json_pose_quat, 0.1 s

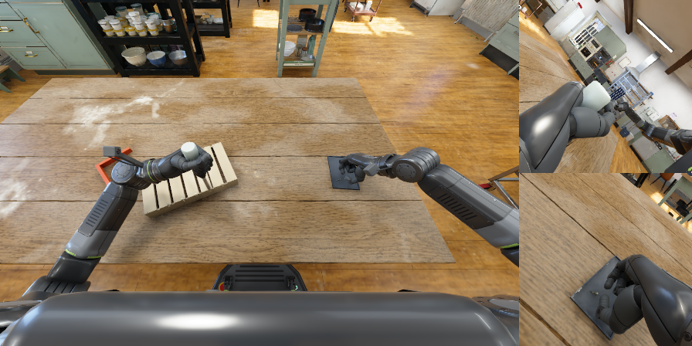R 426 -308 785, -8 16 -98, 96 26 -3, 2, tips 17 34 106, 18 60 108, 7 43 74, -10 40 66, -21 39 59. L 334 116 979, -50 -86 8, -86 48 -14, 0, tips 35 -63 103, 20 -37 69, 5 -35 69, -9 -31 64, -22 -30 62. Base. Head 0 53. Camera 101 -1 1325, 53 0 -85, 0 -100 0
{"right": {"position": [0.426, -0.308, 0.785], "rotation": [0.080, -0.605, -0.791, -0.040], "gripper": 0.002, "thumb": [0.017, 0.034, 0.106], "index": [0.018, 0.060, 0.108], "middle": [0.007, 0.043, 0.074], "ring": [-0.010, 0.040, 0.066], "little": [-0.021, 0.039, 0.059]}, "left": {"position": [0.334, 0.116, 0.979], "rotation": [0.609, 0.297, -0.609, 0.411], "gripper": 0.000, "thumb": [0.035, -0.063, 0.103], "index": [0.020, -0.037, 0.069], "middle": [0.005, -0.035, 0.069], "ring": [-0.009, -0.031, 0.064], "little": [-0.022, -0.030, 0.062]}, "base": [0.000, 0.000, 0.000], "head": [0.001, 0.931]}

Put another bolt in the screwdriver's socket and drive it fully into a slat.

{"right": {"gripper": 0.003, "thumb": [0.018, 0.034, 0.106], "middle": [0.007, 0.043, 0.073]}, "left": {"position": [0.333, 0.116, 0.977], "rotation": [0.612, 0.296, -0.607, 0.412], "thumb": [0.034, -0.065, 0.102], "index": [0.020, -0.046, 0.056], "middle": [0.005, -0.046, 0.060], "ring": [-0.010, -0.043, 0.054], "little": [-0.022, -0.041, 0.047]}}
